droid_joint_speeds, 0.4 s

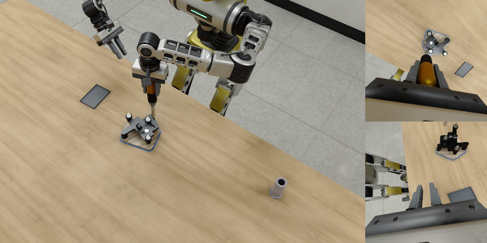R joints 89 80 -87 122 -59 66 -54, 351 -204 175, 1 62 -78, 100 -1 0, 18. L joints 104 20 -86 80 -78 101 -96, 476 64 252, 0 0 -100, 36 -93 0, 33. Torso joints 337. Base. Camera 1108 648 1228, -49 -34 -80, -60 80 2

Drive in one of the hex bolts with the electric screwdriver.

[-0.01, 0.00, -0.01, 0.00, -0.01, -0.01, -0.01, 0.84, -0.05, -0.14, -0.07, -0.08, -0.02, -0.12, 0.00, 0.79, 0.004, 0.000, 0.000, 0.000]
